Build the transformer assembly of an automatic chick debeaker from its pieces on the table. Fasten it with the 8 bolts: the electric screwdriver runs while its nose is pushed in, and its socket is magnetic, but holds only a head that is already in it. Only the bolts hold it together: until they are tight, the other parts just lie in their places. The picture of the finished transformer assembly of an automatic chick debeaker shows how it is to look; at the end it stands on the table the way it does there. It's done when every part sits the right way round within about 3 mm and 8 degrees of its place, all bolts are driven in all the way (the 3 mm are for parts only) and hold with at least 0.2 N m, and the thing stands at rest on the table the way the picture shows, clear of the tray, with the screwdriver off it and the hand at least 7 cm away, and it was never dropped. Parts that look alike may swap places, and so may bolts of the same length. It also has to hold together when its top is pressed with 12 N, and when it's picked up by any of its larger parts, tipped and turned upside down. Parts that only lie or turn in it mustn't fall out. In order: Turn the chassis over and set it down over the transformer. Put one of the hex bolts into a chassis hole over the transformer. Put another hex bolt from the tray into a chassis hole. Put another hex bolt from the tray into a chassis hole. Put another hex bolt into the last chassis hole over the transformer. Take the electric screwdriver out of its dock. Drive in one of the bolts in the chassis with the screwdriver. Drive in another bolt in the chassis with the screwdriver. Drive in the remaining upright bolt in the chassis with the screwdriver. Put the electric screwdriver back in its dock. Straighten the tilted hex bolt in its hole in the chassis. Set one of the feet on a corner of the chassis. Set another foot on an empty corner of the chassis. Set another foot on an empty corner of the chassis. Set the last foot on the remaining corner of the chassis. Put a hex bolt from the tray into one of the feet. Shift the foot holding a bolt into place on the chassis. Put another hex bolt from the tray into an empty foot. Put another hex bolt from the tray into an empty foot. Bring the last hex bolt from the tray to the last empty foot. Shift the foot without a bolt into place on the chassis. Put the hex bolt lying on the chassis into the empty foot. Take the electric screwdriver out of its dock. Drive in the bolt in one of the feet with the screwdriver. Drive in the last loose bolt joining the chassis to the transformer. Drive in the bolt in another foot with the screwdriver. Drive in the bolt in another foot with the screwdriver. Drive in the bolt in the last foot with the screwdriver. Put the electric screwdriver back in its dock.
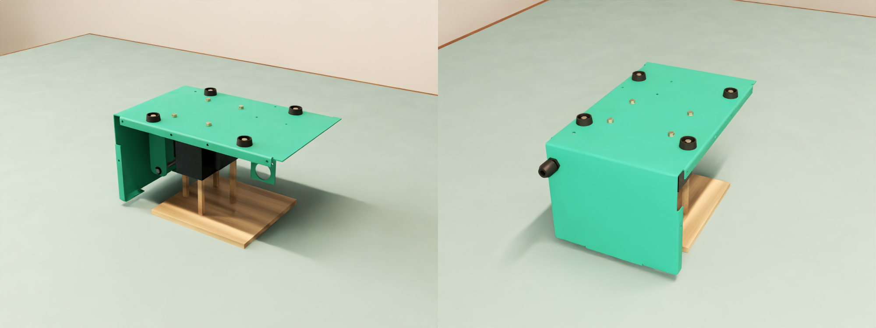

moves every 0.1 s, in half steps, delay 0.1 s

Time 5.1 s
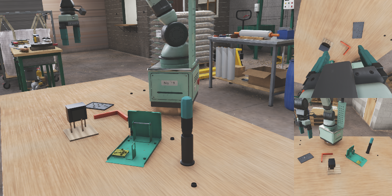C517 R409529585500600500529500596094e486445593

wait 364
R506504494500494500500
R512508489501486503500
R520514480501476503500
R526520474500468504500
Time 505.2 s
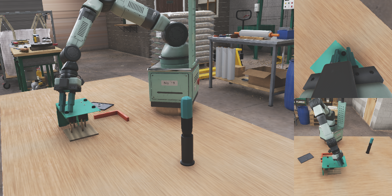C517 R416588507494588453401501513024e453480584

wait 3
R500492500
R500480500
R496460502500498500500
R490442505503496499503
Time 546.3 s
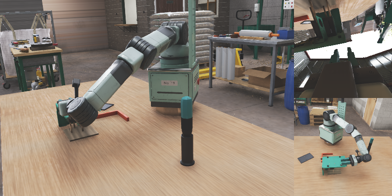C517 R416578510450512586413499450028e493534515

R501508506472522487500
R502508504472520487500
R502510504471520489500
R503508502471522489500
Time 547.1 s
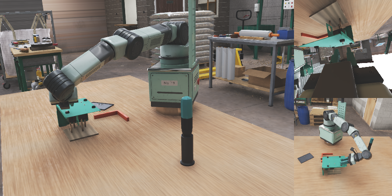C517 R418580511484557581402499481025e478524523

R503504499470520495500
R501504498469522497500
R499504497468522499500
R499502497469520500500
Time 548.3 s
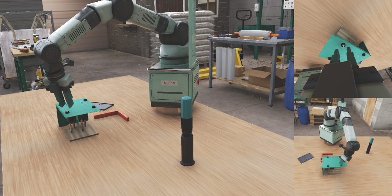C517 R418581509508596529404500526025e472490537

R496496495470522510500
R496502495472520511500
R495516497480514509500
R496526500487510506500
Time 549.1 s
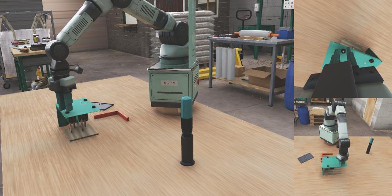C517 R416587508501600500411501545025e471480545

hold
hold
Re478496531
hold
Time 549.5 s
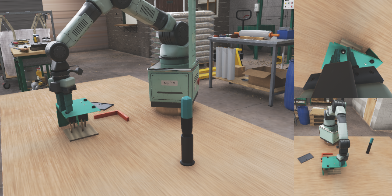C517 R417587508501600501411501545025e471481545

hold
hold
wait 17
R500502500
R500506500
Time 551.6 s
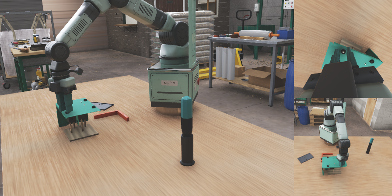C517 R417587508501600500411501545025e468480548

R500506500
R500506500
R500506500
R500504500500500500497
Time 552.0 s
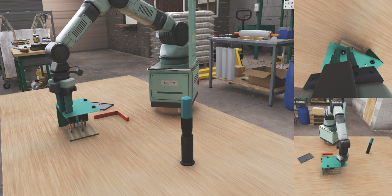C517 R417588508501600500411501545025e468481548

R500502500
hold
R500500500500500500497
hold
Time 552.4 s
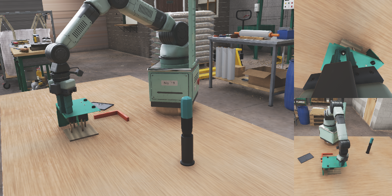C517 R417589508501600500411501545022e468481548

R500500500500500500497
hold
R500500500500500500497
hold
hold
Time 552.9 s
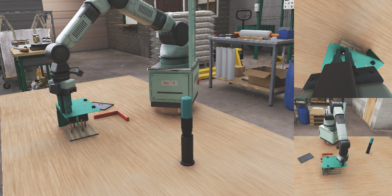C517 R417589508501600500411501545015e468481548

hold
hold
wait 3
Re487500518
hold
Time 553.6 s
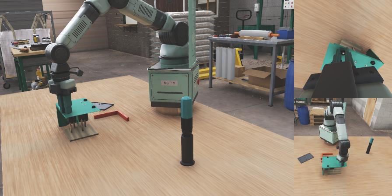C517 R417589508501600500411501545015e468481548

hold
hold
hold
hold
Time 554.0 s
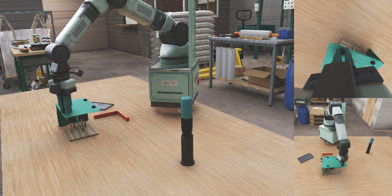C517 R416589508501600500411501545015e466481550

hold
hold
hold
hold
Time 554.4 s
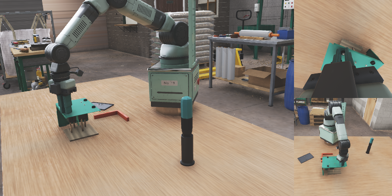C517 R417589508501600500411501545015e466481550

hold
hold
hold
hold
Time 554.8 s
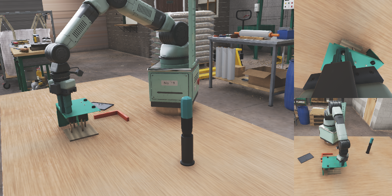C517 R417589508501600500411501545015e466481550

hold
hold
hold
hold
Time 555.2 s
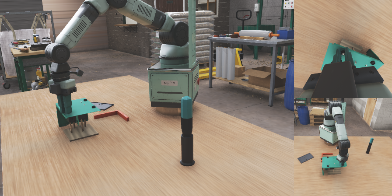C517 R417589508501600500411501545015e466481550

hold
hold
hold
hold
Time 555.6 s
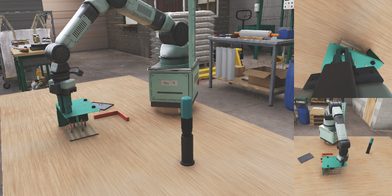C517 R417589508501600500411501545015e466481550

hold
hold
hold
hold
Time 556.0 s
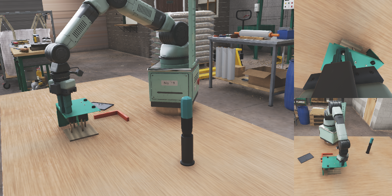C517 R417589508501600500411501545015e466481550

R500494500
R500484500
R498476499500506500500
R498478499500518500500
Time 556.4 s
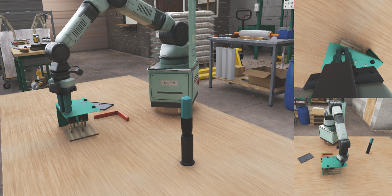C517 R417586508501600500411501546015e467480551

R498488499500524500500
R498502499499522502500
R498512499499516502500
R500520500500508500500
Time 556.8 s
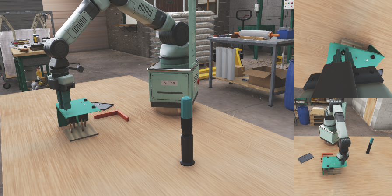C517 R416585508500600500419500559015e468480550

R500518500
hold
hold
hold
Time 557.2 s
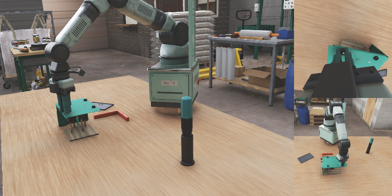C517 R416588508500600500420500561015e467481549

hold
hold
hold
hold
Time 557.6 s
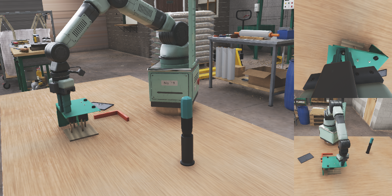C517 R416588508500600500420500561015e467481549

hold
hold
hold
hold
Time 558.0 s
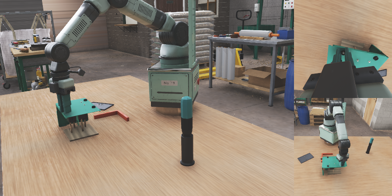C517 R416588508500600500420500561015e467481549

hold
hold
hold
hold
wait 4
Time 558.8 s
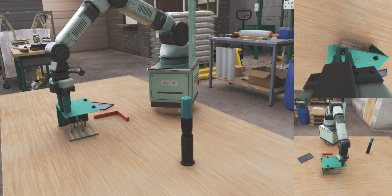C517 R416588508500600500420500561015e467481549

hold
hold
hold
hold
hold
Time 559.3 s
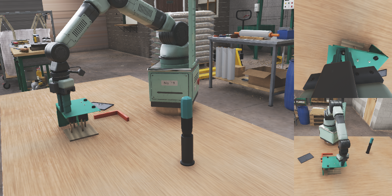C517 R416588508500600500420500561015e467481549

hold
hold
hold
hold
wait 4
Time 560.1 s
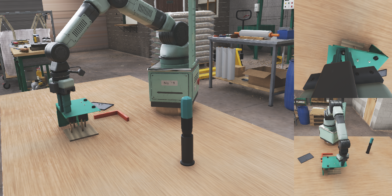C517 R416588508500600500420500561015e467481549

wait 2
R500502500
R500504500500498500500
R500504500
R500504500
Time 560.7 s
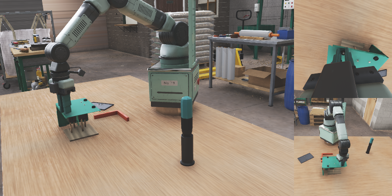C517 R416588508500600500420500560015e467481549

R500504500
hold
hold
hold
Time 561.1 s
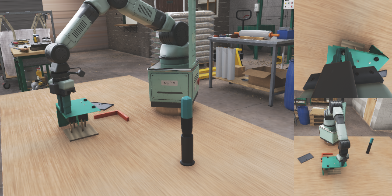C517 R416589508500600500420500560015e467481549

hold
Re492502509
hold
hold
hold
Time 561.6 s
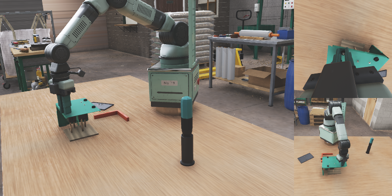C517 R416589508500600500420500560015e466482550

hold
hold
hold
hold
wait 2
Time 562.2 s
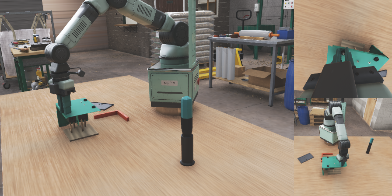C517 R416589508500600500420500560015e466482550

hold
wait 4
R500500500500500500509
hold
hold
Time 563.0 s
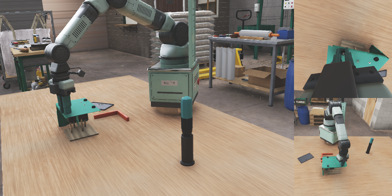C517 R416589508500600500420500560024e466482550

hold
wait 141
R500496500
R500486500
R501470503
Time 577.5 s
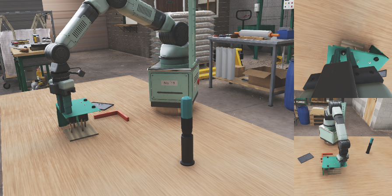C517 R416588508500600500420500560024e466481551

R500450507
R504440524504502498503
R507442556508508495500
R511458587510510492500
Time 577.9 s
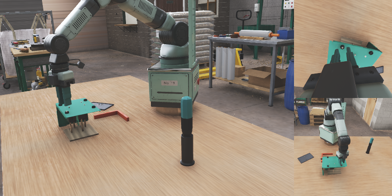C517 R416579510501600501420500560024e468475553

R514480601512512489497
R516496607513512487500
R517502608512512489500
R516500609512512489500
